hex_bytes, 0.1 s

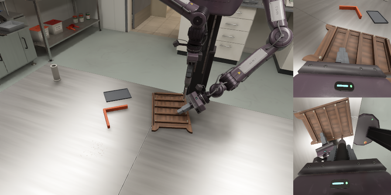R 240 529 925, -1 100 1, 17 0 99, 31. L 203 696 810, -81 56 -15, -18 0 98, 0. Base. Camera 1490, 3 60 80, 100 -4 0

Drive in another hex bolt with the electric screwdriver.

80780880E800800800FFF800800800800800800FFF800800800
